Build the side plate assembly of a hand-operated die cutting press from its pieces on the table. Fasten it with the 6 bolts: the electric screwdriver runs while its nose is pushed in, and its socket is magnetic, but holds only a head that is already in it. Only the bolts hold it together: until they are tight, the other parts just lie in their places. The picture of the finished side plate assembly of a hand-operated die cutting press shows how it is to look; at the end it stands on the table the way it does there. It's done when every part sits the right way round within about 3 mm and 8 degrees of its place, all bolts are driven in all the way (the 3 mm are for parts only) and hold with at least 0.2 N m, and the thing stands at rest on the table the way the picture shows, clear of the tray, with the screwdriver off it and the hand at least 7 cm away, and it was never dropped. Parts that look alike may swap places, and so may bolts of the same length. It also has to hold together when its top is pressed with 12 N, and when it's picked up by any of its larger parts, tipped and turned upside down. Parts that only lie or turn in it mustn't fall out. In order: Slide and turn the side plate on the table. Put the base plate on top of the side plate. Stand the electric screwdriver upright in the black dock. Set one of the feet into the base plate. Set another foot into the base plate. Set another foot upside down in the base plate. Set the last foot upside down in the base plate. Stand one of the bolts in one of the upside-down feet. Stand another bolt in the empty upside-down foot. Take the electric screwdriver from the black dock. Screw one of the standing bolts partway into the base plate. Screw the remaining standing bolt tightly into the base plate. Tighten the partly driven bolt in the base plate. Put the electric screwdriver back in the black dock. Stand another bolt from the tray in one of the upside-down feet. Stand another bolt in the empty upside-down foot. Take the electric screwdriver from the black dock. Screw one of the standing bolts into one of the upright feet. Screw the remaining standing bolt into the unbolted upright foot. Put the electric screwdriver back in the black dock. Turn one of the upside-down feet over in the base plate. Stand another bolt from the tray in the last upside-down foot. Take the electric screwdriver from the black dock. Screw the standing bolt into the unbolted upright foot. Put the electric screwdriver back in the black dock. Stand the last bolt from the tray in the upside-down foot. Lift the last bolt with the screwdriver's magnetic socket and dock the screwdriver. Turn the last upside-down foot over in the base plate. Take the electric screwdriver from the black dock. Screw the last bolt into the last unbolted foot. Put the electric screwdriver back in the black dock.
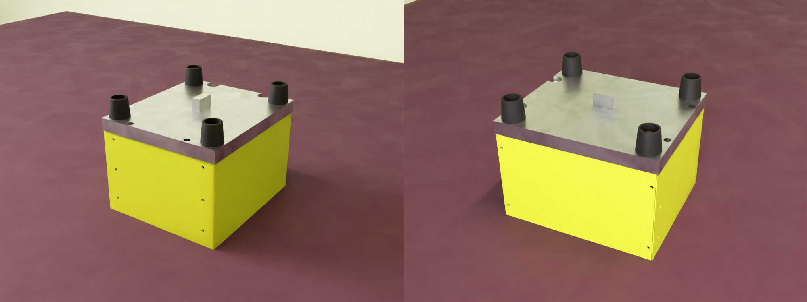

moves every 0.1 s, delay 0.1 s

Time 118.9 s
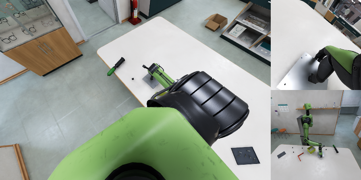C566 R543692367493599492568511573058t517510624i524584626m506583625r490543555e566624289 E465566

hold
hold
R498500500499500500500t500528495
hold
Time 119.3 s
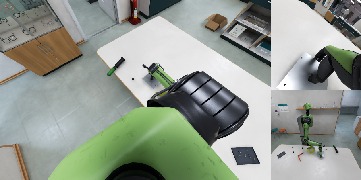C566 R543691367493599492568511573058t516510624i524584626m506583625r490543555e566624289 E465566

hold
R498499499
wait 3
Ri499486498
hold
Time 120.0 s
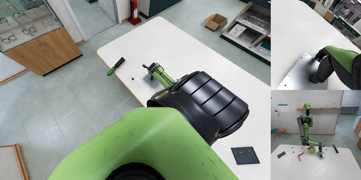C566 R543691367493599492568511573058t516510624i524584626m506583625r490543555e566624289 E465566

hold
hold
hold
Rt500528495
hold
